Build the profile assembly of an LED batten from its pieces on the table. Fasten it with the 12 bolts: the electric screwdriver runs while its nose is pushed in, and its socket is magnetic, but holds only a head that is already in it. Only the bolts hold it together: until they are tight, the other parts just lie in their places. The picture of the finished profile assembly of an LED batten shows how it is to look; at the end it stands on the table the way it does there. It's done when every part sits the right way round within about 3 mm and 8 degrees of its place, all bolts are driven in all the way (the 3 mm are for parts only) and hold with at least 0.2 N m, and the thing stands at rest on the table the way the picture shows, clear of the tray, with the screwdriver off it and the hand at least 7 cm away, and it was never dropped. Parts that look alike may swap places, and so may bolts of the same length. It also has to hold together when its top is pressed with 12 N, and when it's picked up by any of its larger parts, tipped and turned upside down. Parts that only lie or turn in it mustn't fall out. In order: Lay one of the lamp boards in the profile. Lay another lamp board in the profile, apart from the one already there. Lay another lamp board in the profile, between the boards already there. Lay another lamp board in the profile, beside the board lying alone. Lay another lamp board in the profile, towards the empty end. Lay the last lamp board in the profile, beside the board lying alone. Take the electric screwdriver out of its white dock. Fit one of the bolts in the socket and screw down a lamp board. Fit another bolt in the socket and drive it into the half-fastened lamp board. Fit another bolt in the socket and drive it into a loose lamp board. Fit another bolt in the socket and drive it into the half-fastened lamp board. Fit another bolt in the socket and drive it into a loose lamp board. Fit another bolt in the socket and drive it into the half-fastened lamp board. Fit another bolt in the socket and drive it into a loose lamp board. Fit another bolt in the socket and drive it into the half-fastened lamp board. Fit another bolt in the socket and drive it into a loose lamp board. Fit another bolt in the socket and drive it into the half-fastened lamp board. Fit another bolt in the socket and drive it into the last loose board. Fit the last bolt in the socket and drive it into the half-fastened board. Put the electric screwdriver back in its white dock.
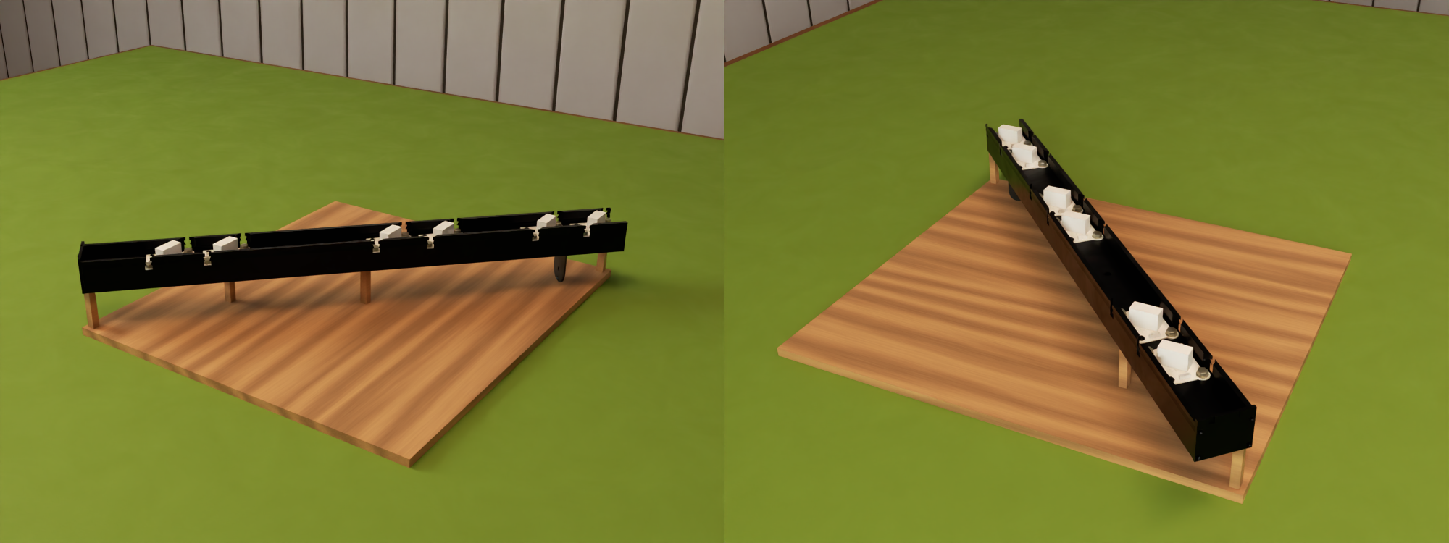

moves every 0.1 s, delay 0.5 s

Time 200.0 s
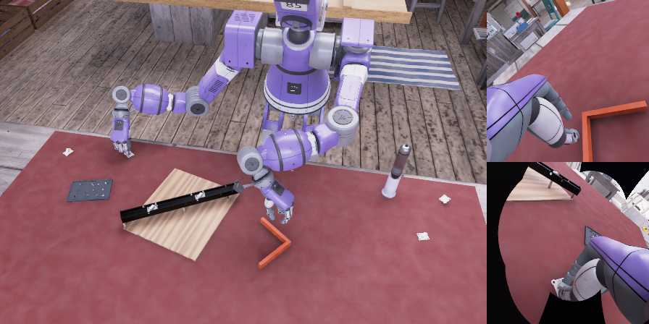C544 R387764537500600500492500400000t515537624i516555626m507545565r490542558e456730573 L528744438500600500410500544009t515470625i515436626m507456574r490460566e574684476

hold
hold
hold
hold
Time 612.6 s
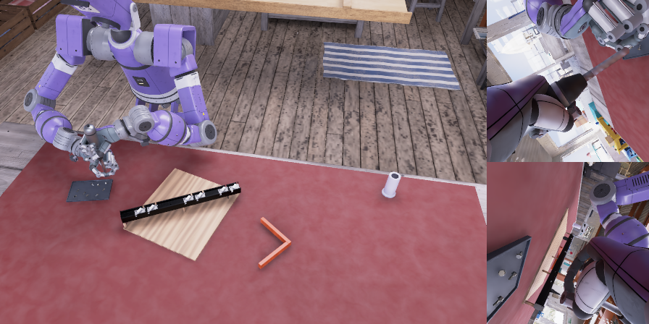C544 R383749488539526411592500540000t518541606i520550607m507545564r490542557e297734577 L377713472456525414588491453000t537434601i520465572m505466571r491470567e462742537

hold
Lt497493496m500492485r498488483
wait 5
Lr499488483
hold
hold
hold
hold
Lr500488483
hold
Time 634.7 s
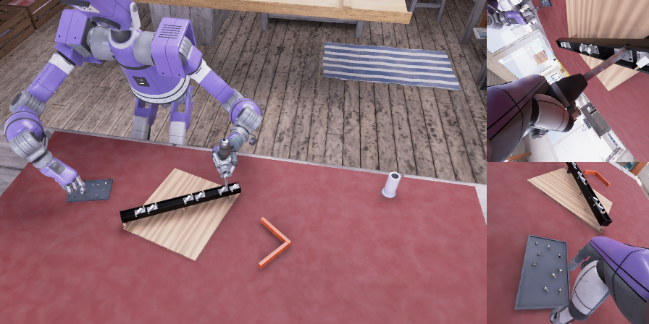C544 R352756482489598514591515463044t515506622i515586622m507543574r490540566e303716547 L490725465517519403598484514000t536435602i519465572m505466570r491470566e494738579

R510501509497529499500i500495500
R510502509497529500500t500505500i500495500 Lt497493496
R511502509497529500500t500505500i500497500
R511502510497529501500t499495500i500497499 Lr499488483
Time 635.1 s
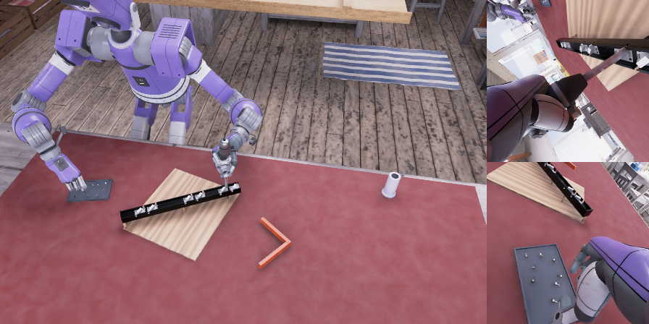C544 R356757486496599513571512431022t517520607i517572608m507543574r490540566e300721554 L490724465517519403598484513000t536435602i520465572m505466570r491470566e494738579

R511502510497529501500t500498499i501494498m500500497r500500497 Lm500492486
R511503509498529501500t500499499
R512503509498529502500m500500497r500500497 Li502492483
R511502508498524502500t500502500i500499500m500500497r500500497
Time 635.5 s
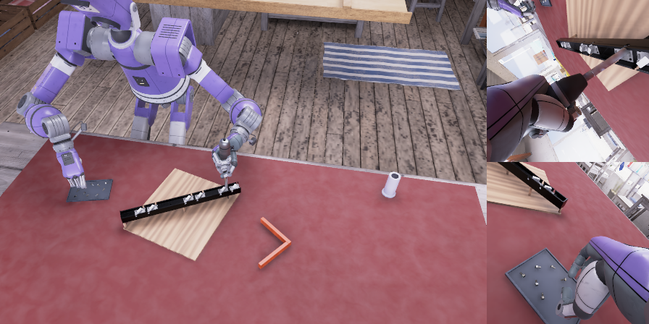C544 R360757489501600509534508406008t517530606i518563608m507543574r490540566e300727559 L490724465517519403598484514000t537435602i520465572m506466571r491470566e494738579

R507501505499517502500t500502500m500500497r500500497
R504501503500511502500m500500497r500500497 Lt498493496
Rt500499501i499504501m500500499r499500500
Rt500502500m499500506r500500506 Lr498488483
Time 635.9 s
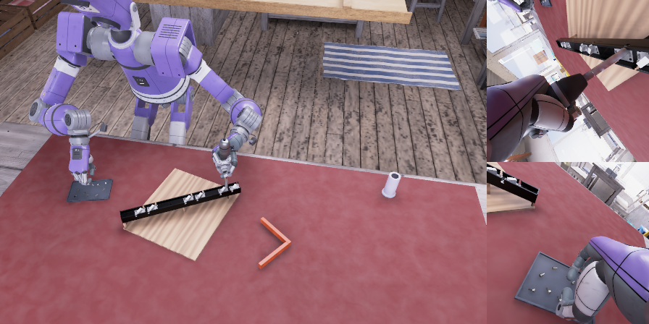C544 R365758493503600503490504401006t517529605i519557606m507543571r490540563e308734560 L490724465517519403598484514000t537435602i520465572m506466570r491470566e494738579

hold
Ri500501501
Rt500501501
hold
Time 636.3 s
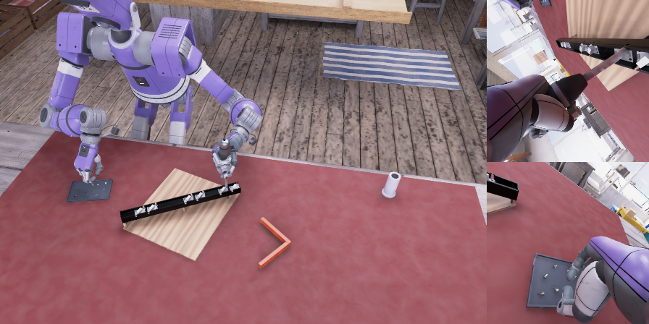C544 R368758495501600501467501406004t517531605i519557606m507543568r490540560e317738558 L490725465517519403598484514000t537435602i520465572m506466570r491470566e494738579

hold
hold
Lr499488483
Lt497493496
hold
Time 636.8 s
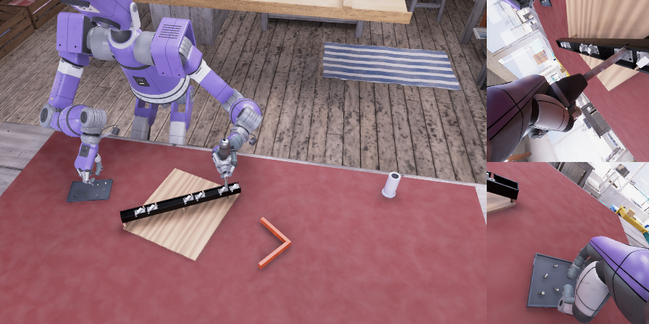C544 R368758495501600501467502405004t517533607i518561608m506543574r490540566e318738557 L490724465517519403598484514000t537435602i519465572m506466570r491470566e494738579

hold
hold
hold
hold
Lr500488484
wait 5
Lr499488483
Li501492482
hold
Lm500492486
L500501500t497492496
L500504500500501500500
L499507499500502500500
hold
Lt497492495i502493482
hold
hold
Lt497492494
hold
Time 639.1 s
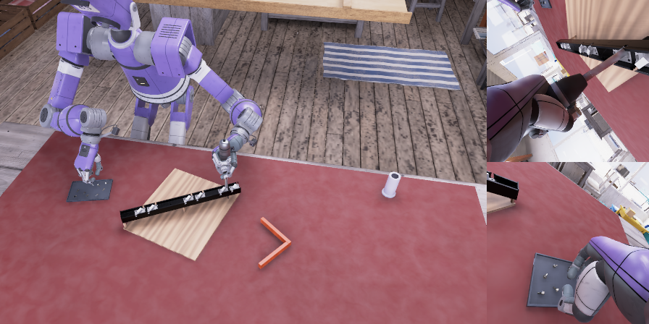C544 R368758495501600501467502405004t517533607i518561608m506543574r490540566e318738557 L489725465515519403598484512000t537435603i519465572m505466570r491470566e493738579

Lr499488483
Li503492483
hold
hold
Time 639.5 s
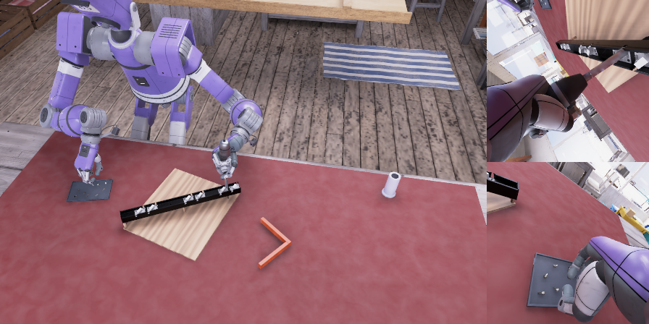C544 R368758495501600501467502405004t517533607i518561608m506543574r490540566e318738557 L489725465515520403598484512000t536435603i519465572m505466570r491470566e494737579

Lt497493496
hold
hold
hold
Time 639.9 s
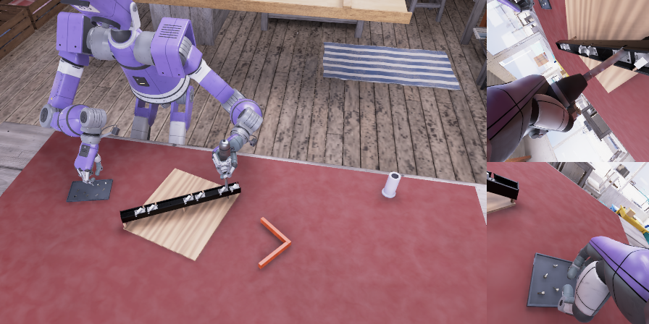C544 R368758495501600501467502405004t517533607i518561608m506543574r490540566e318738557 L489725465515520403598483512000t536434601i520465572m505466570r491470566e494737579

Le502498505
L500502500499500500500
L499499501499501500500
L499498501
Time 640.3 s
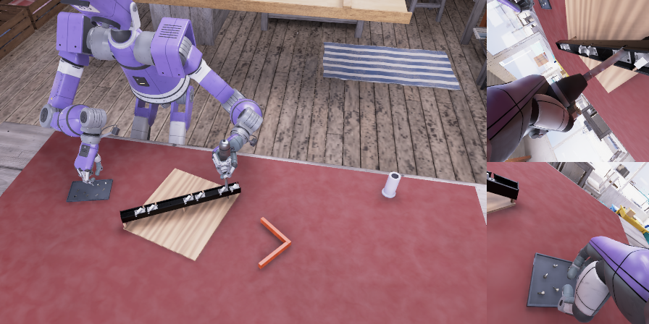C544 R368758495501600501467502405004t517533607i518561608m506543574r490540566e318738557 L489725465515520403598483512000t536434601i520465572m505466570r491470566e494737578

R500500500 L499499501
Lt497493496m501492486
hold
hold
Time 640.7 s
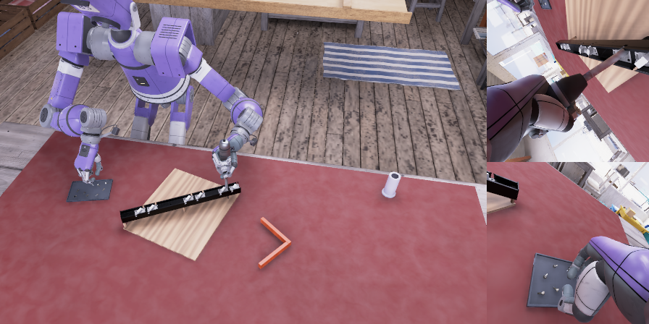C544 R368758495501600501467502405004t517533607i518561608m506543574r490540566e318738557 L489725465515520403598483511000t536434601i520465572m505466570r491470566e495736579

hold
hold
hold
Lm500492486
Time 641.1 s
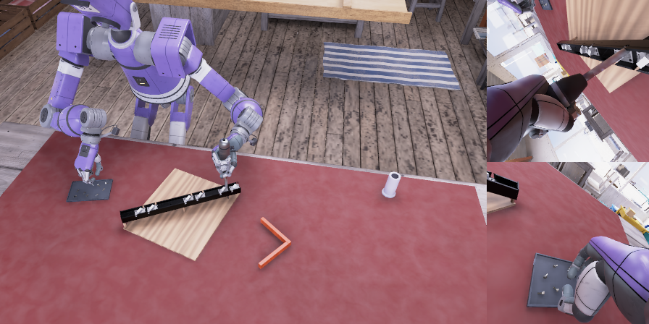C544 R368758495501600501467502405004t517533607i518561608m506543574r490540566e318738557 L489725465514519403598483511000t536435602i520465572m506466570r491470566e495736580

hold
Lt498493496
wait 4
L500499500i502493482
L500498500
L500499500
L500500500
L500501500
hold
hold
hold
L500501500500501500500t497493496
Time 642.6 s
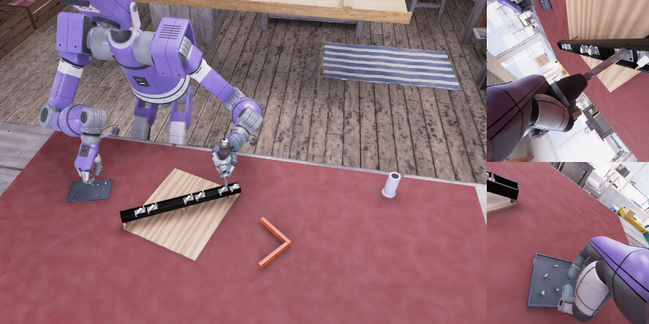C544 R368758495501600501467502405004t517533607i518561608m506543574r490540566e318738557 L489724465514519403598483511000t537435602i520465572m506466570r491470566e495736580

L500502499
L500504499500501500500
L500504498500501500500
L500503498500501500500
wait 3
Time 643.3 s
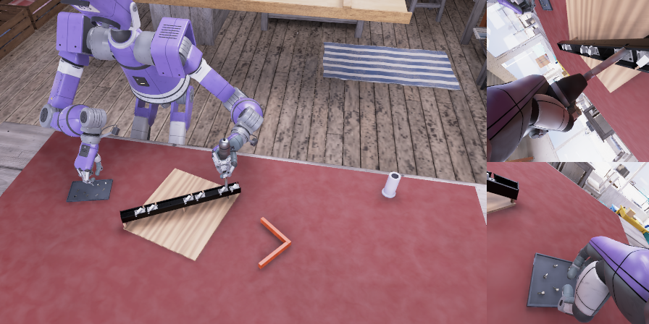C544 R368758495501600501467502405004t517533607i518561608m506543574r490540566e318738558 L489725465513519403598484510000t537435602i520465572m506466570r491470566e495736579

Li501492483
L500503499
hold
Lt497493496
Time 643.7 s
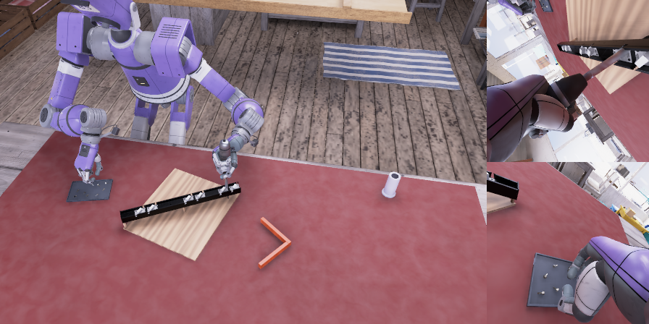C544 R368758495501600501467502405004t517533607i518561608m506543574r490540566e318738558 L489725465512520403598484509000t537435602i520465572m505466570r491470566e496736579

hold
hold
Lt497493496i502492483
hold
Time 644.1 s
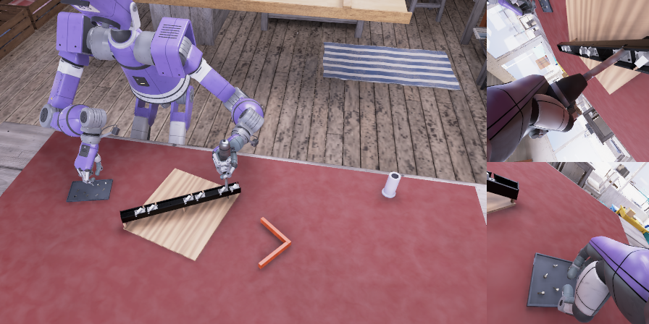C544 R368758495501600501467502405004t517533607i518561608m506543574r490540566e318738558 L489725464512520403598483509000t537435602i519465572m505466570r491470567e496736579

hold
hold
hold
L499502499
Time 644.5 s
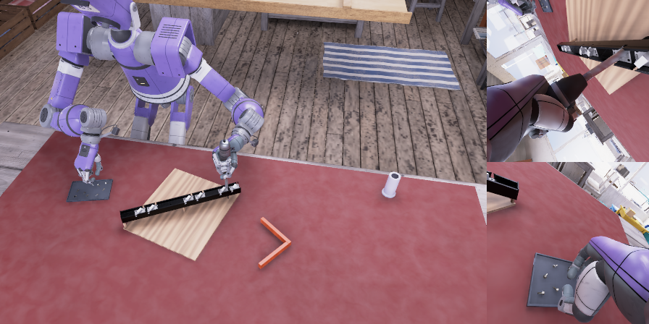C544 R368758495501600501467502405004t517533607i518561608m506543574r490540566e318738558 L489725464512520403598484509000t536435602i519465572m505466570r491470566e496736579

L499502498498502500500
Li503493483
L501503499
L501503500
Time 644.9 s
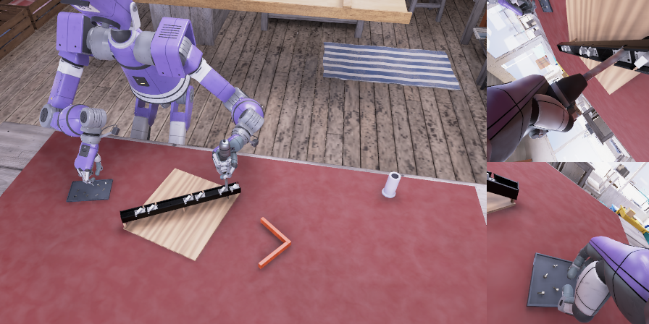C544 R368758495501600501467502405004t517533607i518561608m506543574r490540566e318738557 L489725464512520403598484509000t536435602i519465572m505466570r491470566e496736579

L501502501
L500502501
L499502500
L498502499
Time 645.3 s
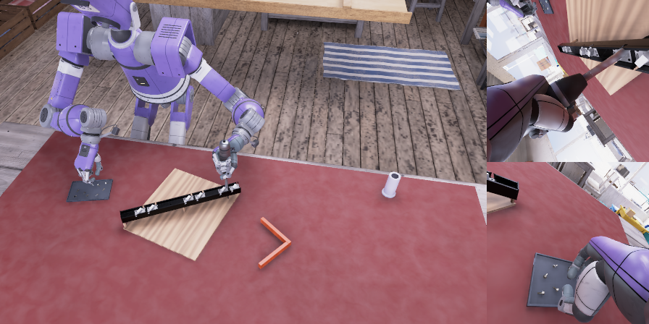C544 R368758495501600501467502405004t517533607i518561608m506543574r490540566e318738557 L489725464510520403598484507000t536435602i519465572m505466570r491470567e496735578

L498503498
L499503498
L501502498499500500500
hold
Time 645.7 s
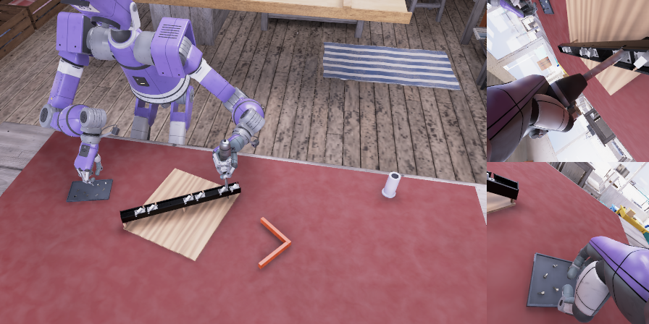C544 R368758495501600501467502405004t517533607i518561608m506543574r490540566e318738558 L489726465510520403598484507000t536435602i520465572m505466570r491470566e496736579

L501502500r498488483
hold
hold
hold
